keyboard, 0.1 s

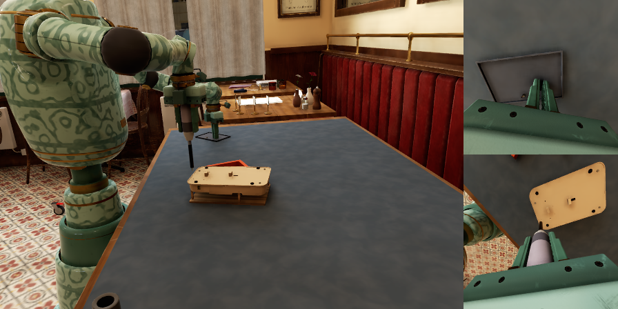R -140 246 1013, 0 100 2, 95 1 -31, 33. L -105 450 1660, 0 100 0, 45 0 -89, 6. Base. Camera 465, -2 31 95, 100 6 0

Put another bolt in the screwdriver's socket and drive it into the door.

R> x10 L> z15
